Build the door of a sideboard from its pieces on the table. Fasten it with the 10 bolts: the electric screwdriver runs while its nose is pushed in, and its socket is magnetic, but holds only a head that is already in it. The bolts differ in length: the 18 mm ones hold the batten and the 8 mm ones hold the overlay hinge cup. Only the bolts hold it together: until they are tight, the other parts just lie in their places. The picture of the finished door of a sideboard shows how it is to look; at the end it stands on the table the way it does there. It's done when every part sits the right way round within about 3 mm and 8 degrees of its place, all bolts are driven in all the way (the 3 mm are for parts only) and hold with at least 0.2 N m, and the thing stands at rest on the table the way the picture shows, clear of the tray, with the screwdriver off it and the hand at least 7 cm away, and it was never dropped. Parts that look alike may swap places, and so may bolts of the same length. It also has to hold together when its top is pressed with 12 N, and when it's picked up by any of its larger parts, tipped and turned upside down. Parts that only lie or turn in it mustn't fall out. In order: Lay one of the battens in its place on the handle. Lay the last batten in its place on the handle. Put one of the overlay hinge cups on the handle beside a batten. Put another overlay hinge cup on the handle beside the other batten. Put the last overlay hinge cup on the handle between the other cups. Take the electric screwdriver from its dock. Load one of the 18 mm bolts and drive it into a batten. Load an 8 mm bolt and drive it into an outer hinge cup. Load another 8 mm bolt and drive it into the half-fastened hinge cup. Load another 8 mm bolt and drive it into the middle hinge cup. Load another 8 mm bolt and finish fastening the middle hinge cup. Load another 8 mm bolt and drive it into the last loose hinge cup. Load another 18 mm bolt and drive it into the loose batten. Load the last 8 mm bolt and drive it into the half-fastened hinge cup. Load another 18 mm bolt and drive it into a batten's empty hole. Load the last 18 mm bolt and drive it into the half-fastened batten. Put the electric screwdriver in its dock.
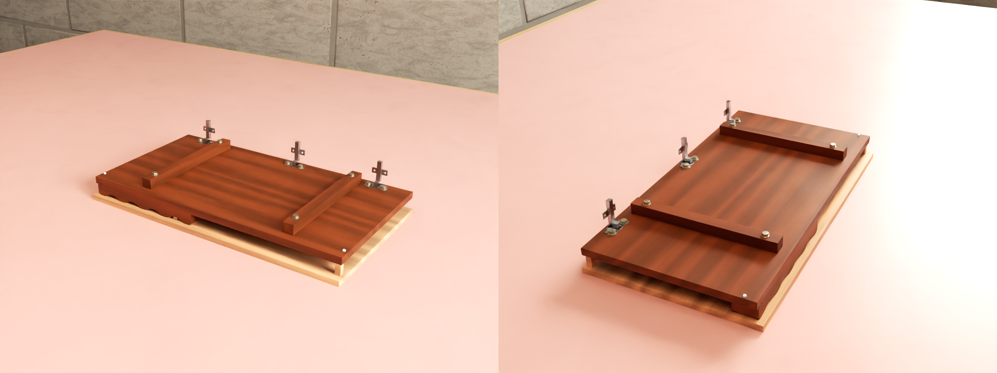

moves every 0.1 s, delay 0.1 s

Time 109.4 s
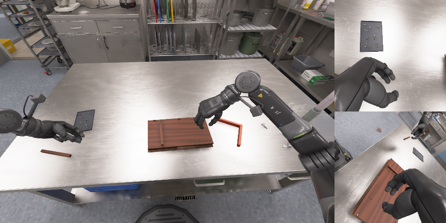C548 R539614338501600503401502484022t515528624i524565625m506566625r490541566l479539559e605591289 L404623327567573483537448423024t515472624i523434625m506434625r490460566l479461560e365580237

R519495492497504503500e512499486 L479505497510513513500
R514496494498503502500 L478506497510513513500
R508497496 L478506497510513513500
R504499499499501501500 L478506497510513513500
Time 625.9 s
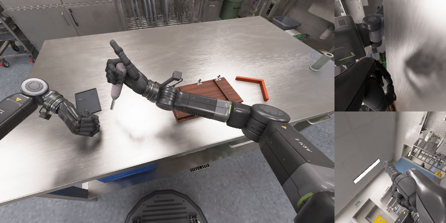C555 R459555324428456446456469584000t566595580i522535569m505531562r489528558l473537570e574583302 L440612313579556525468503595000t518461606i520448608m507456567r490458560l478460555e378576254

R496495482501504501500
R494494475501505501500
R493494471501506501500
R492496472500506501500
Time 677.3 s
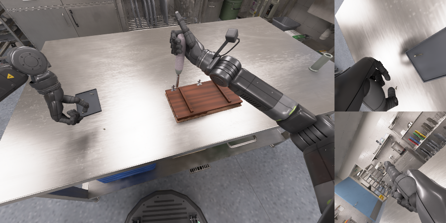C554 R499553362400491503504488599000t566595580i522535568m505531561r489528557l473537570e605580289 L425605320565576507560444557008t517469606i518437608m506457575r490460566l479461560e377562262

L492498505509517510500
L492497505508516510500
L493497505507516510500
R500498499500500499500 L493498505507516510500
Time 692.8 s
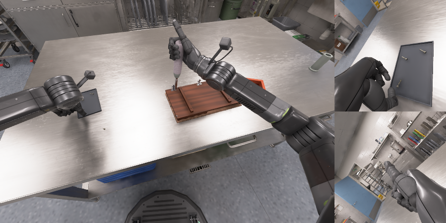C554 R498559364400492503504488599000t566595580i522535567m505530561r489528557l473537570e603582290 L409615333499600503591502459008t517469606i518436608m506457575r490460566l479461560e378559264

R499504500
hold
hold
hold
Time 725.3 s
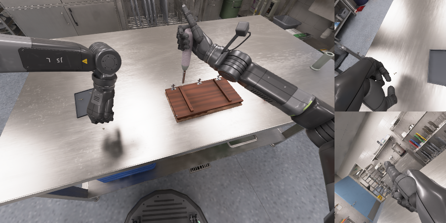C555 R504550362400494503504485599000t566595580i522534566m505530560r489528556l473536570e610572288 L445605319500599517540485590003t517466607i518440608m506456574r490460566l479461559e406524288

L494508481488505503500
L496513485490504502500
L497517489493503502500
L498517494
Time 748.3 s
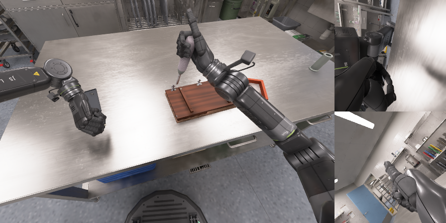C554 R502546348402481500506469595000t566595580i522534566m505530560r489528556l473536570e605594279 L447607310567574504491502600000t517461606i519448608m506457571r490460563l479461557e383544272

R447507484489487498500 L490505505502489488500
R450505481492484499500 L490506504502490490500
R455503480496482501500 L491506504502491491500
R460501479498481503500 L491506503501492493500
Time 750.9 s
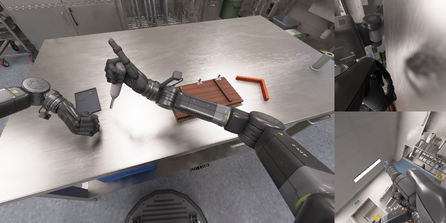C555 R459554323427458446457466584000t566595580i522534566m505530560r489528555l473536570e574589299 L440611313579556525468502595000t518461606i520448608m506457569r490459561l478460556e376552260

R501498499 Lm500500499
hold
hold
Lr500499499
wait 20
R500497495501499500500
R498496490502497499500
R496495482503495499500
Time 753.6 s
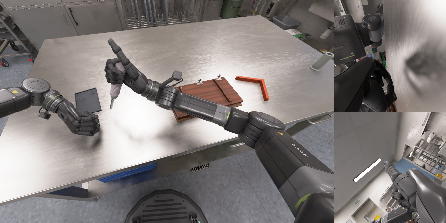C555 R459554322428458445457465583000t566595580i522534566m505530560r489528555l473536570e573589299 L440611313579556525468502595000t518461606i520448608m506457568r490458560l478460554e376552260

R493494475504493498500
R492495471504493498500
R491497472505493498500
R491500475504494499500
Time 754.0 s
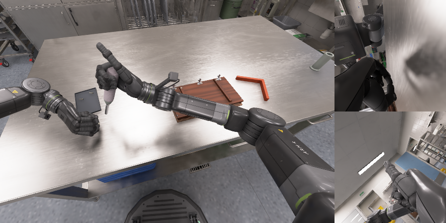C555 R456553312432463437449463578000t566595580i522534566m505530560r489528555l473536570e573587300 L440611313579556525468502595000t518461606i520448608m506457568r490458560l478460554e376552260

R492501480503495499500
R494502485502496499500
R497501490
R498500494502499500500
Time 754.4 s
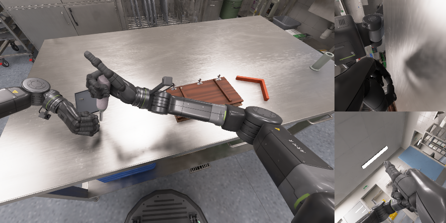C555 R453554305436466432443461573000t566595580i522534566m505530560r489528555l473536570e571586301 L440611313579556525468502595000t518461606i520448608m506457568r490458560l478460554e376552260

hold
hold
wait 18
R501499498
R500501495
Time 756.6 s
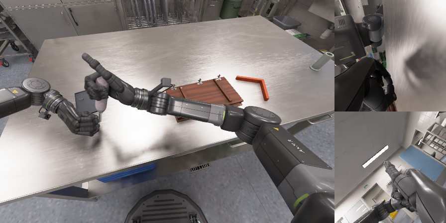C555 R452554304436466431443461572000t566595580i522534566m505530560r489528555l473536570e570586301 L440611313579556525468502595000t518461606i520448608m506457568r490458560l478460554e376552260

R498503493 Li500502499
R498503494 L501498499
R499502497
R500502499
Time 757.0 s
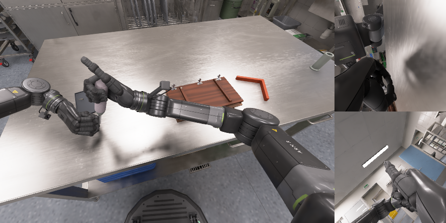C555 R451556303436466431443461572000t566595580i522534566m505531560r489528555l473536570e569587300 L440611313579556525468502595000t518461606i519448608m506457568r490458560l478460554e376552260

R500501500
R500500500
hold
R500499499
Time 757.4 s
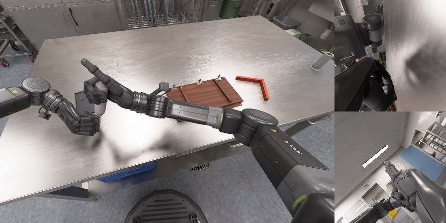C555 R451557303436466431443461572000t566595580i522534566m505530560r489528555l473536570e569588300 L440611313579556525468502595000t518461606i519448608m506457568r490458560l478460554e376552260

Lt500497499
R500499500
R500498500
hold
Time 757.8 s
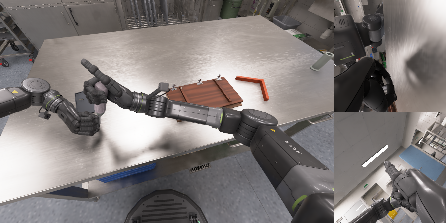C555 R451557303436466431443461572000t566595580i522534566m505530560r489528555l473536570e569588300 L440611313579556525468502595000t518461606i519448608m506457568r490458560l478460554e376552260

R500497500
R499497501500499499500
R498497502499499498500
R497497504498499498500
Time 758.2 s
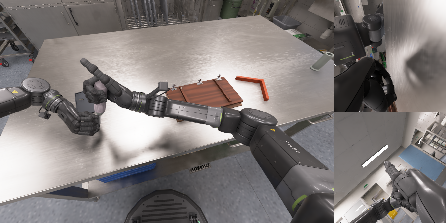C555 R450557304436466431443462572000t566595580i522534566m505531560r489528555l473536570e568587301 L440611313579556525468502595000t518461606i519448608m506457568r490458560l478460554e376552260

R496497505498499497500
R496497505498499497500
R496497504498499497500
R497498503498499497500
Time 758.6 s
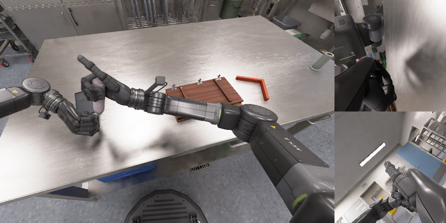C555 R448556306436466431440466573000t566595580i522534566m505531560r489528555l473536570e567584302 L440611313579556525468502595000t518461606i519448608m506457568r490458560l478460554e376552260

R498498502498499498500
R500497501
hold
R502496499 Lt500498499
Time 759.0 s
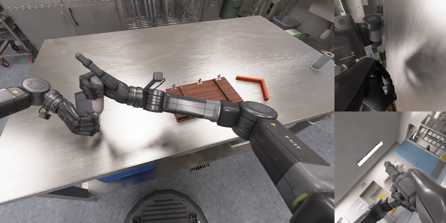C555 R447556307436466432438470573000t566595580i522534566m505531560r489528555l473536570e567582303 L440611313579556525468502595000t518461606i519448608m506457568r490458560l478460554e376552260

R502494499
R503492499
R504491500 L500499499
R506490502 Li500503498
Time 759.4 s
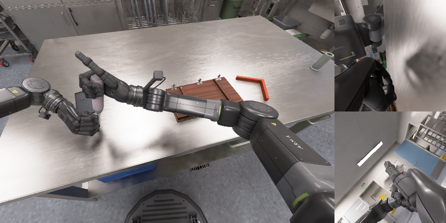C555 R447555307436466432438470573000t566595580i522534566m505531560r489528555l473536570e567582303 L441611313579556525468502595000t518460606i519448608m506457568r490458560l478460554e376551260

R507490506 Lt499498499i500502499
R510491511501500500500 L501499499
R512494515 Lt500498499
R516499517503501502500
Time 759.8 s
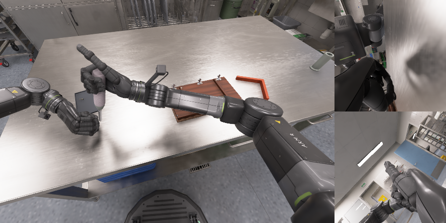C555 R450552310436466432438470573000t566595580i522534566m505531560r489528555l473536570e569579304 L440611313579556525468502595000t518460606i519449607m506457568r490458560l478460554e376552260

R517503517504501503500
R517506515505502504500
R515506512505502504500
R511504508504501503500 L501499499
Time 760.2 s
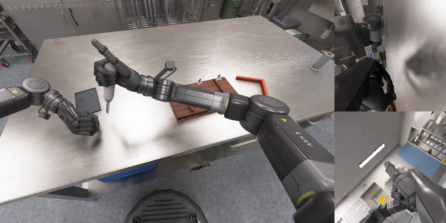C555 R455553317436466431440466573000t566595580i522534566m505531560r489528555l473536570e571578305 L440611313579556525468502595000t518460606i519449607m506457568r490458560l478460554e376552260

R507501505503500502500
hold
hold
R501498498
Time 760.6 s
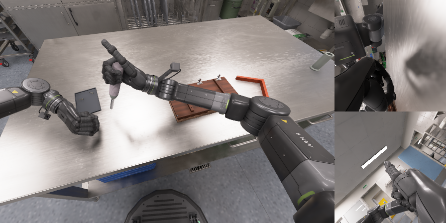C555 R458555320436467431442461572000t566595580i522534566m505531560r489528555l473536570e572578304 L440612313579556525468502595000t518460606i519449607m506457568r490458560l478460554e376552260

hold
hold
hold
hold
hold
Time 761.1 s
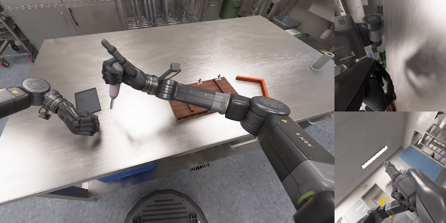C555 R458555320436467431442461572000t566595580i522534566m505531560r489528555l473536570e572578304 L440612313579556525468502595000t518460606i519449607m506457568r490458560l478460554e376552260

hold
hold
hold
hold
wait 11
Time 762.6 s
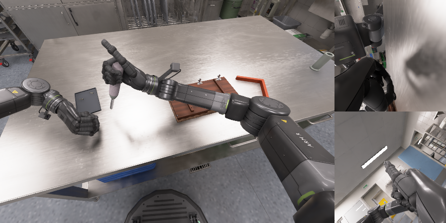C555 R458555320436467431442461572000t566595580i522534566m505531560r489528555l473536570e572578304 L440612313579556525468502595000t518460606i519449607m506457568r490458560l478460554e376552260

hold
hold
hold
hold
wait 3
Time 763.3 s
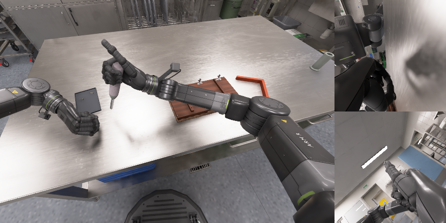C555 R458555320436467431442461572000t566595580i522534566m505531560r489528555l473536570e572578304 L440612313579556525468502595000t518460606i519449607m506457568r490458560l478460554e376552260

hold
hold
hold
hold
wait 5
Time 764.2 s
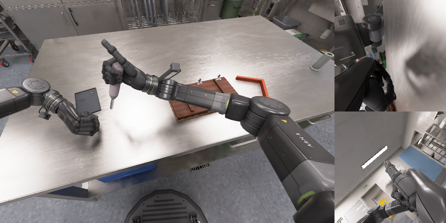C555 R458555320436467431442461572000t566595580i522534566m505531560r489528555l473536570e572578304 L440612313579556525468502595000t518460606i519449607m506457568r490458560l478460554e376552260

hold
hold
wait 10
R501495499 L500498500500501501500t500499499i500501499r500500501
R501489498 L498497503500502503500t500503500i500496500m500500502r500500502l501500502
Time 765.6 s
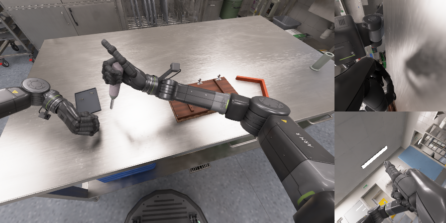C555 R458555320436467431442461572000t566595580i522534566m505531560r489528555l473536570e572578304 L440612313579556525468502595000t518460606i519449607m506457568r490458560l478460554e376552260

R504481501500502500500 L496497506500504506500t500507501i499491501m500499504r499499503l500500502
R508475506500505500500 L494496509501506508500t500508501i499489501m500499504r499499503e509491515
R513473515500510498500 L491495512501508511500i499492501m500499503r500500502l500500502
R517475522499514496500 L488494514501510514500m500500502r500500502
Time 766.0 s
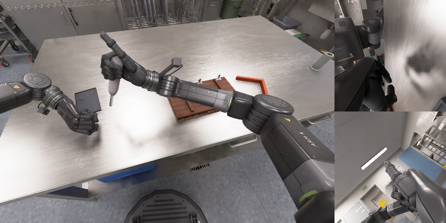C555 R459549321434466433444462574000t566595580i522534566m505531560r489528555l473536570e574576305 L438611315576561522472500596001t518465606i519442608m506456571r490458562l478460556e378550264

R521479528498517495500 L486495517501511516500m500500502r500501501l500500502
R524483531497519493500 L485494519502512517500r500501501
R526489531497519492500 L485494519502512517500m500500501r500501501l500500501
R527493530496519492500 L485494518502512517500m500501501
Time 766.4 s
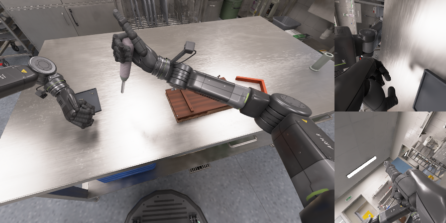C555 R466542332419470449459467585000t566595580i522534566m505531560r489528555l473536570e583575303 L432610322565575512487495599006t518468607i518438608m506456573r490458564l478460558e384546273

R528496529496518491500 L485494518501511517500r500501501
R530498528496518491500 L485494519501512517500l501501501
R532500526496517491500 L486494519502512517500r500501501
R533502524495517491500 L486495519502512517500
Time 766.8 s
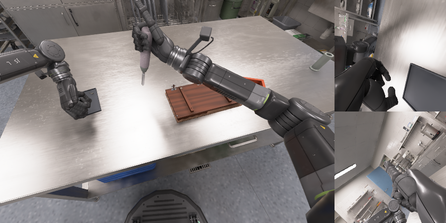C555 R476540345406478473478476595000t565595580i522534566m505531560r489528555l473536570e592576299 L424609329549587504505492600006t518468607i518438608m506457574r490459565l478461559e392542281

R534502522495516491500 L485495518502512517500
R533504519495515492500 L485495518501512517500
R527510515495512494500 L486496518501512517500
R516518509497508496500 L487496518502512517500
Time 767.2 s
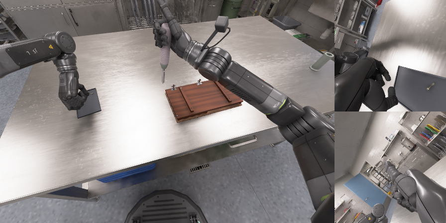C555 R488543356401488495497484599000t565595580i522534565m505531560r489528555l473536570e598579294 L417608336528596499523494597006t518468607i518438608m506457574r490460566l479461560e401539289

R507523504498504497500 L487496517502511516500
R502522500 L488496515502510515500
R501516498 L490501513501509512500
R500511498 L491507510501507510500
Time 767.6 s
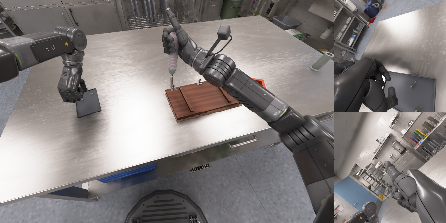C555 R493552359400492503504488599000t565595580i522534565m505531560r489528555l473536570e599585290 L410606344505600498539499592006t518468607i518438608m506457574r490460566l479461560e413539295

R500505499 L493513506501505507500
R499501499500500499500 L496517503
L499516500501501502500
L500511498
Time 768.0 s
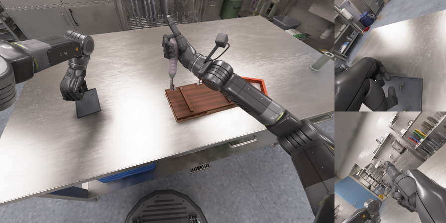C555 R493555359400491503504488599000t565595580i522534565m505531560r489528555l473536570e599586289 L407611347497600499545502589006t518468607i518438608m506457574r490460566l479461560e415542297

L500505498
L500502498500500500500
hold
hold
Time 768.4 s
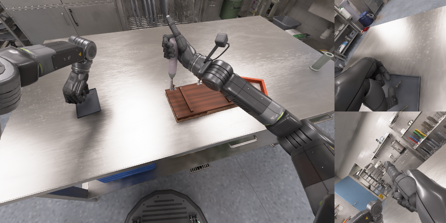C555 R493554359400492503504488599000t565595580i522534565m505531560r489528555l473536570e599586289 L407614347496600499545502589006t518468607i518438608m506457574r490460566l479461560e416544297

hold
hold
hold
hold
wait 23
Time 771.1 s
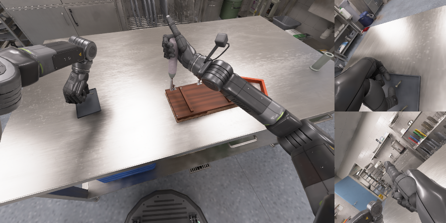C555 R493555359400492503504488599000t565595580i522534565m505531560r489528555l473536570e599586289 L407614347497600499545502589006t518468607i518438608m506457574r490460566l479461560e416544297

hold
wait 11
R501499500
R502499502
R502499504
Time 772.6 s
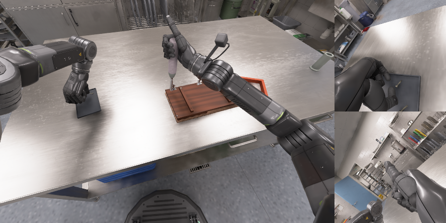C555 R493555359400492503504488599000t565595580i522534565m505531560r489528555l473536570e599586289 L407614347497600499545502589006t518468607i518438608m506457574r490460566l479461560e416544297

R502499505
R502500505
R502500505
R502501503
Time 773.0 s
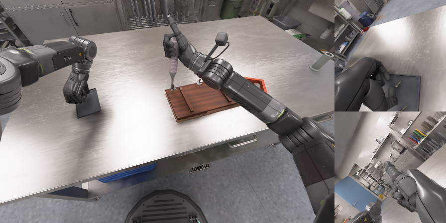C555 R493555361400492503504488599000t565595580i522534565m505531560r489528555l473536570e600584290 L407614347497600499545502589006t518468607i518438608m506457574r490460566l479461560e416544297

R501502501
R501503500
R500502500
R500501499
